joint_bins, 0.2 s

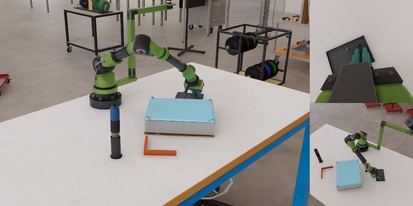R joints 2 58 55 102 -20 29 -75, 299 396 28, -20 61 -77, 95 32 0, 11. Camera 1523 -1155 803, -65 65 -39, 71 71 0

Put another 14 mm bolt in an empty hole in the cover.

127 130 127 128 128 126 128 30
